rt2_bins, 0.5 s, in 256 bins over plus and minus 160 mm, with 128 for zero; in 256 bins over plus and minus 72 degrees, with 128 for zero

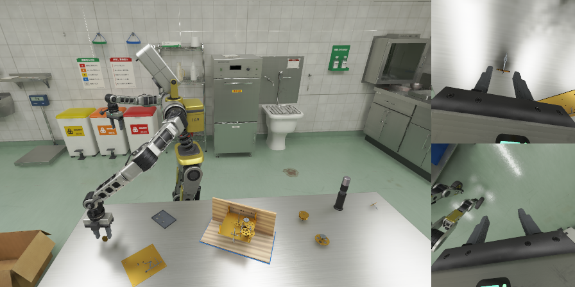R 430 -299 1038, -1 0 -100, 77 -64 -1, 63. L 454 460 796, -1 0 -100, -96 27 1, 44. Base. Camera 145 1332 1650, -23 -87 -44, -97 26 0

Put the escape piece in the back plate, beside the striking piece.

0 128 128 128 128 128 128 109 127 128 117 127 128 129 152 128 128 128
